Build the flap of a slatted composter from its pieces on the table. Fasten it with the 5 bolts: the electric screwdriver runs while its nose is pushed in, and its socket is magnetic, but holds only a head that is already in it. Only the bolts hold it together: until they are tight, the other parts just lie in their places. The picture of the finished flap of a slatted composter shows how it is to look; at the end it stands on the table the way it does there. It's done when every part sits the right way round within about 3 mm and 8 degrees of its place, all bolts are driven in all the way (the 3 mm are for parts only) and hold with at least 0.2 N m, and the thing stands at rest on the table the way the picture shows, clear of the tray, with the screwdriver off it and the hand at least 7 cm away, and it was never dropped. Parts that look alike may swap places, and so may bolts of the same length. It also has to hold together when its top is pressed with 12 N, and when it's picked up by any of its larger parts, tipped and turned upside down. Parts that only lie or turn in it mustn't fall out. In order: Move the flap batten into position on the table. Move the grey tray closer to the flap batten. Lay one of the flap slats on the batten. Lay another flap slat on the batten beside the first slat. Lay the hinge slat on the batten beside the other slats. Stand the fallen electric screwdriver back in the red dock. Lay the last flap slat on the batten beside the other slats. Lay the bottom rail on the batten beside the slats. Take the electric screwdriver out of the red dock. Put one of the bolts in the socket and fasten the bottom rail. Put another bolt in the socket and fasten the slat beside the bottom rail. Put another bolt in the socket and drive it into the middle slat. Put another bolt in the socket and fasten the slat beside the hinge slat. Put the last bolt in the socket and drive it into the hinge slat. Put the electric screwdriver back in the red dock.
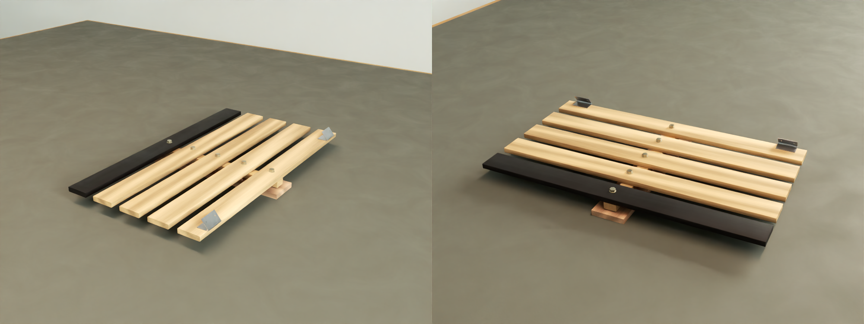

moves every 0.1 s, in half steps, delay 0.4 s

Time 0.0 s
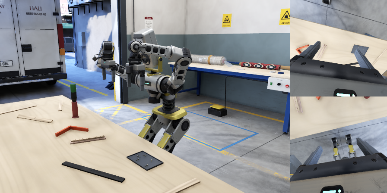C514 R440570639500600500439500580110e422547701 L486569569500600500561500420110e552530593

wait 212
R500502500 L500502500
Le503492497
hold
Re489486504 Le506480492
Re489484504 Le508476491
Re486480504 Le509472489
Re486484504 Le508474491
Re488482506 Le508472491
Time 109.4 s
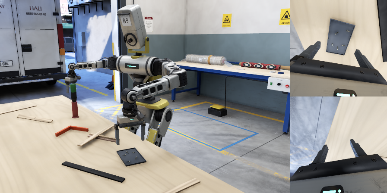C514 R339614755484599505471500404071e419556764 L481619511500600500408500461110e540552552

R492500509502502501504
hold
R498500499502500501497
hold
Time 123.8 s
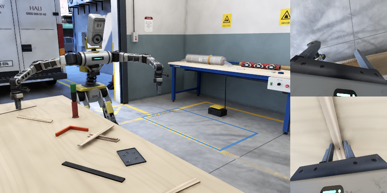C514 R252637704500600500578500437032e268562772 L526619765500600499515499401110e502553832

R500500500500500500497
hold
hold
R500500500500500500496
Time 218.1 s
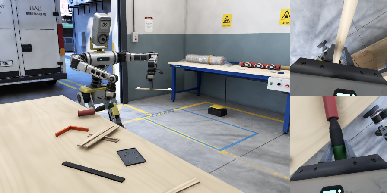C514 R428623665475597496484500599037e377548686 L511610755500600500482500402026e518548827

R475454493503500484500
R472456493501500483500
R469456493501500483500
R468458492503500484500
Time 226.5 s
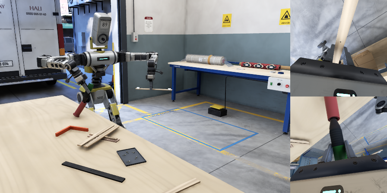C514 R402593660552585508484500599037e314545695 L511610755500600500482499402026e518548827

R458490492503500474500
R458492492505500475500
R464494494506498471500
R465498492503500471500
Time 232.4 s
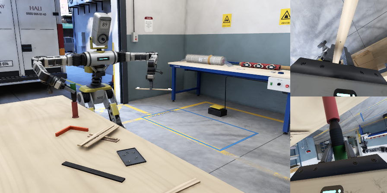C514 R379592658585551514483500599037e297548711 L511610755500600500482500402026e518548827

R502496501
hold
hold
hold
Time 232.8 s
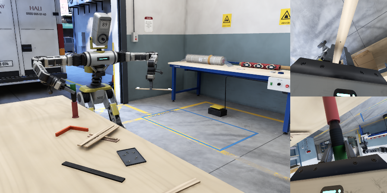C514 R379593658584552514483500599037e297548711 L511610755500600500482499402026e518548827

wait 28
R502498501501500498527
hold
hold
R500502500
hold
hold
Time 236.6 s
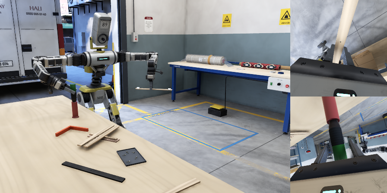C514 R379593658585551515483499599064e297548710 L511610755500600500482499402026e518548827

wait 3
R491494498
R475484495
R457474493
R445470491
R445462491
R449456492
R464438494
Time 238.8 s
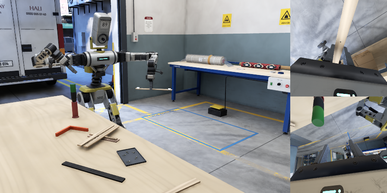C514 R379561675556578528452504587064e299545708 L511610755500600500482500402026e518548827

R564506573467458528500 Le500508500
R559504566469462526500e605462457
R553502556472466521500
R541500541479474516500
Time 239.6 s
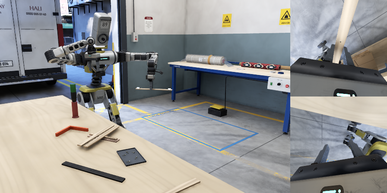C514 R405563704505600505411502545064e334534687 L511610755500600500482500402026e518548827

hold
hold
hold
hold
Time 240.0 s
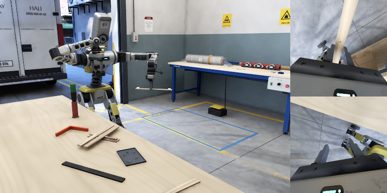C514 R408563707500600500408500539064e343530685 L511610755500600500482499402026e518548827

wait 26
L495500496
L484502485
L468506469
L453510454
L439512442e497502431
Re496496502 L429512435
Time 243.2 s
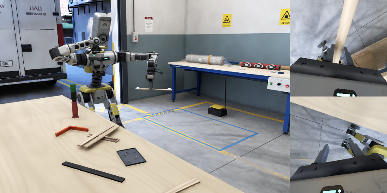C514 R408563707500600500408500539064e343530685 L510610755500600499482499402026e518548827

L428512433
L425512434
L427516435
L428514433
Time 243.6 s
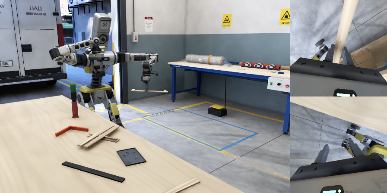C514 R408564707500600500408500539064e343530685 L500613745500600500482500402026e518549816

L428514433
L429514435
L429516435
L429514432
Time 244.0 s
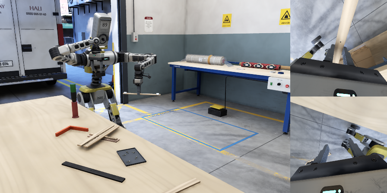C514 R408563707500600500408500539064e342529686 L484616730500600500482500402026e514550798

L428514431
L431514436
L442512445e439504445
Re498502499 L459508459
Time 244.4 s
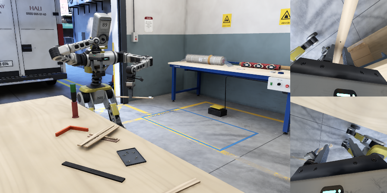C514 R408563707500600500408500539064e342529686 L469619716500600500482500402026e505554781

L475504474
L489502491500500500500
hold
hold
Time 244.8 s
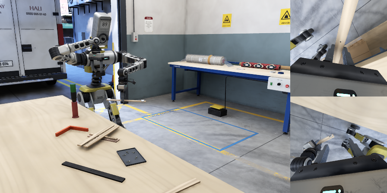C514 R408563707500600500408500539064e342529686 L455621704500600500482500402026e491556767

hold
hold
L500500500 B501500500
B505500500
B510500500
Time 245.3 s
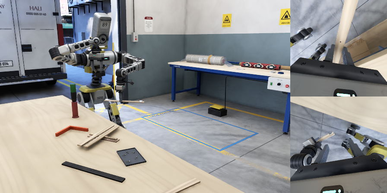C514 R408563707500600500408500539064e342529686 L453622702500600500482500402026e487557764

B516500500
B521500500
B526500500
B531500500
B536500500
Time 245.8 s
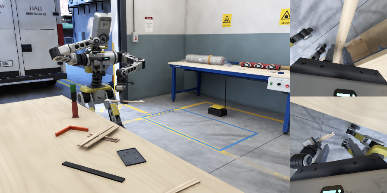C514 R409563706500600500408500539064e344529684 L454622700500600500482500402026e489557763

B540500500
B544500500
B548500500
B553500500
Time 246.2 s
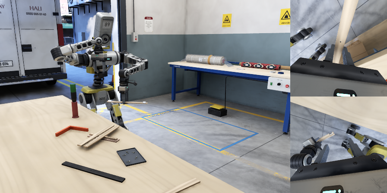C514 R416563697500600500408500539064e350529676 L460622692500600500482500402026e495557754

B557500500
B560500500
B562500500
B565500500
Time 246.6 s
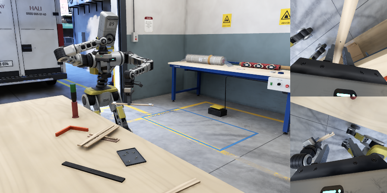C514 R427563683500600500408500539064e361529661 L471622677500600500482500402026e506557740

B568500500
B571500500
B573500500
B574500500
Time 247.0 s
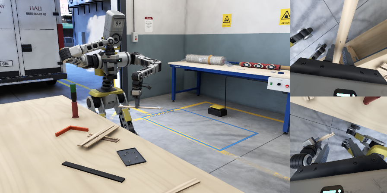C514 R442563662500600500408500539064e376529641 L487622657500600500482500402026e521557720

B575500500
B576500500
B576500500
B576500500
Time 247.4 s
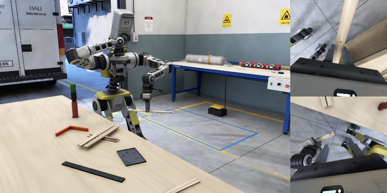C514 R460563639500600500408500539064e394529617 L505622633500600500482500402026e539557696

B576500501
B576500501
B575500500
B573500500
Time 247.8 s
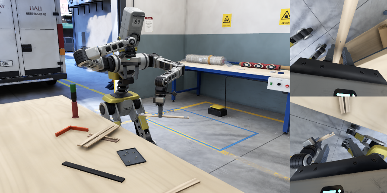C514 R480563613500600500408500539064e414529591 L524622607500600500482500402026e559557670

B571500500
B569500500
B567500500
B565500500
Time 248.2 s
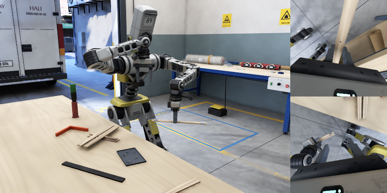C514 R500563587500600500408500539064e434529565 L544622582500600500482500402026e579557644

B562500500
B558500500
B554500500
B551500500
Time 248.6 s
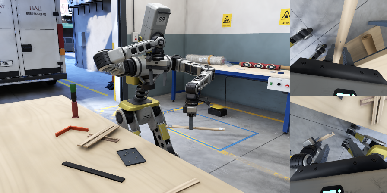C514 R518563563500600500408500539064e452529542 L562622558500600500482500402026e597557621

B547500500
B543500500
B538500500
B533500500
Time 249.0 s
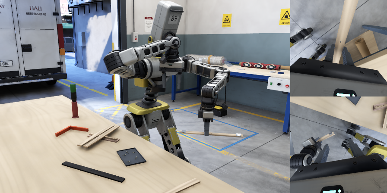C514 R533563543500600500408500539064e467529522 L577622538500600500482500402026e612557601

B528500500
B523500500
B518500500
B513500500
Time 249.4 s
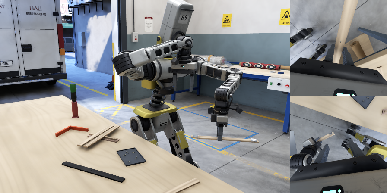C514 R544563529500600500408500539064e478529507 L588622523500600500482500402026e623557586

B508500500
hold
R497498500 L498500499 B501500497
R493498499498502499500 L495500496 B500500491
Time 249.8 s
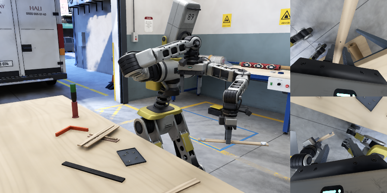C514 R550563520500600500408500539064e484529499 L595622515500600500482500402026e629557578

R488500498 L488500493500504500500 B500500484
R484500497500504500500 L482498490500506500500 B500500478
R481500498500506500500 L480498489500506500500 B501500473
R481500498500506500500 L480500489500504500500 B501500467
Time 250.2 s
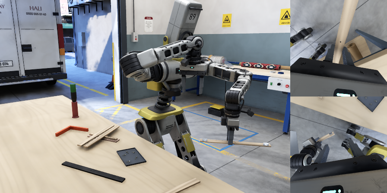C514 R551563519500600500408500539064e485529497 L596622513500600500482500402026e630557576

R483500499500506500500 L479500491500506500500 B500500461
R483500499500506500500 L478500492e480492489 B500500456
R482500500500504500500 L479500491498504499500 B500500450
R483500502500504500500 L481500492498506499500 B500500445
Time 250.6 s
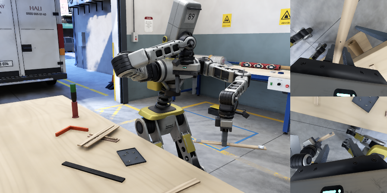C514 R542563518501600499412501547064e475530501 L586622508500600500473500404026e625557568

R483500502500506500500 L481500495500506500500 B500500441
R485500503 L483498496500504500500 B500500437
R487500503500504500500 L484500497500504500500 B500500432
R486500504500504500500 L483500499500504500500 B500500428
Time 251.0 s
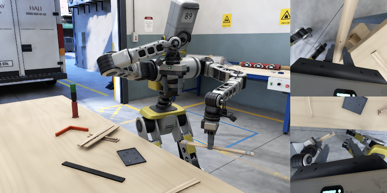C514 R527563518501600499421501561064e458530511 L568622501500600500458500409026e614556555

R486500504500504500500 L483500499500504500500 B500500425
R489500504500504500500 L484500500500504500500 B500500422
R492500504 L489500501 B500500419
R493500505500502500500 L489498501500502500500 B500500417
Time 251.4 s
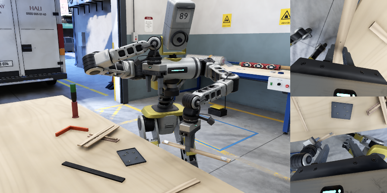C514 R506563522500600499436501577064e438531529 L543622496500600500439500421026e598557541

R493500505 L490498502 B500500415
R493500505500502500500 L493500502499502502500 B500500414
L494500501499502502500 B500500413
R497500503502502501500 L496500502 B500500413
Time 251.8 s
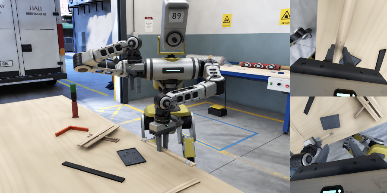C514 R484563532500600499458501591064e420532556 L513622498500600500421500439026e577557529

L497500503500502500500 B500500412
L499500502 B500500413
B500500414
R501500498 L501500498 B500500415
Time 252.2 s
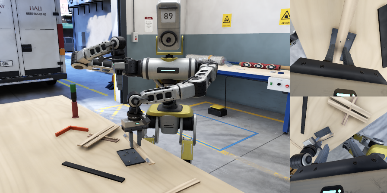C514 R465563549500600499484501599064e409532588 L484622508500600500407500463026e554557522

L503500497500498500500 B500500416
R503500497 L504500495 B500500418
R502500494500498500500 L504500495 B500500421
R502500491 L505500494500498500500 B500500424
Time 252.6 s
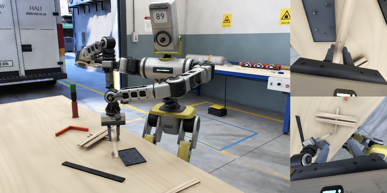C514 R451563569500600499510501599064e407532622 L458622525500600500401500489026e530557520

R502500491500496500500 L508500491 B500500428
R502500491 L509498489500496500500 B500500431
R503498490500496500500 L507498488 B500500435
R502500488 L504500488500496500500 B500500439
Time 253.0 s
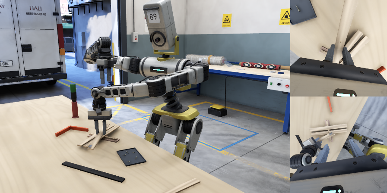C514 R443563590499600500533501594064e413532652 L440622545500600500401500512026e508557524

R500500487500496500500 L506500487500496500500 B500500444
R500500487500496500500 L507500485500496500500 B500500449
R500500484500496500500 L507500482500496500500 B500500455
R500500484500496500500 L507500482500496500500 B500500460
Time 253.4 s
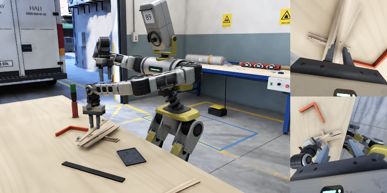C514 R441563607499600500550501587064e423531674 L430622564500600500405500530026e492557529

R498500483500494500500 L505500481500494500500 B500500465
R498500483500494500500 L505498481500494500500 B500500471
R498500483500494500500 L506498479500496500500 B500500477
R500500482500496500500 L508500478500496500500 B500500483
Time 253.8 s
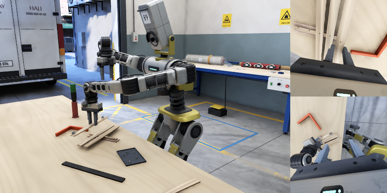C514 R441563619499600500560501580064e433531687 L424622577500600500409500542026e480557533

R500500482500496500500 L506500477500494500500 B500500489
R497500482500494500500 L505500478500494500500
R497500482500494500500 L505500478500494500500
R499500486500496500500 L504500483e504492483
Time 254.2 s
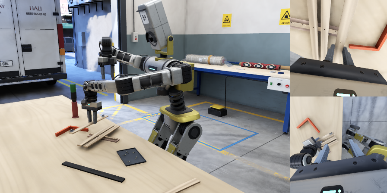C514 R441563624499600500564500577064e438530693 L423622583500600500411500547026e475557534

R500500490e498496493 L503500490500498500500
L503500497500498500500
L501498498
R500502500500498500500
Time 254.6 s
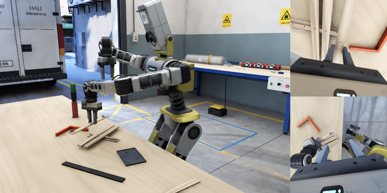C514 R441563622500600500563500578064e438530691 L423622581500600500410500544026e475557531

hold
hold
hold
hold
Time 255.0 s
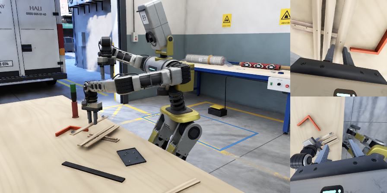C514 R441563621499600500562500578064e437529690 L424622579500600500410500543026e475556530

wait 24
L501504498
L505516497
L507530495500498500500
L508538494
L506538492500498500500
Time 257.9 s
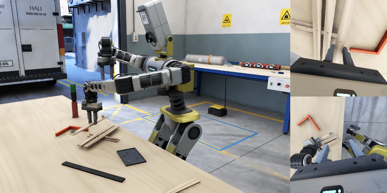C514 R441563621499600500561500579064e437529690 L424622579500600500410500543026e475556529

L504532495
L500524500
L500514503
L502508501
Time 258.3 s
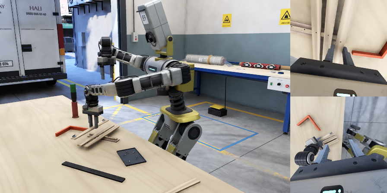C514 R441563621500600500561500579064e437529690 L425628578500600500409500542026e476559529

L498506499
L498506499
hold
L500504500
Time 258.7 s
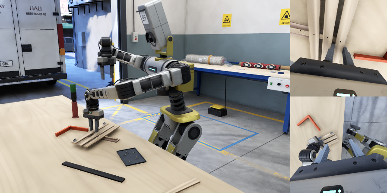C514 R441563621500600500561500579064e437529690 L425633578500600500409500542026e476562529

hold
L500504500
L500506500
hold
hold
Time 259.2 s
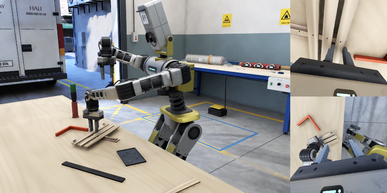C514 R441563621499600500561500579064e437529690 L425634578500600500409500542026e476562529

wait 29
L499504502500500500515
L497502500500500500504
L497502500
L497498500
L499494502
